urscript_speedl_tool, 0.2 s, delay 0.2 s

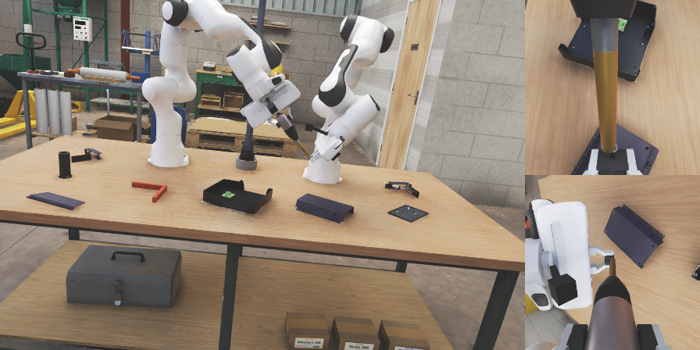R 94 211 1328, 66 75 -2, -75 66 1, 37. L 215 334 1329, -64 77 1, 2 0 100, 1. Camera 527, 3 30 95, 99 -10 0

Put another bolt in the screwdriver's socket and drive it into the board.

speedl(in_tool([0.004, 0.002, -0.010, 0.00, 0.00, 0.00]), a=5) # right
rq_move(169) # right
speedl(in_tool([0.000, 0.000, 0.000, 0.00, 0.00, 0.00]), a=5) # left
rq_move(255) # left
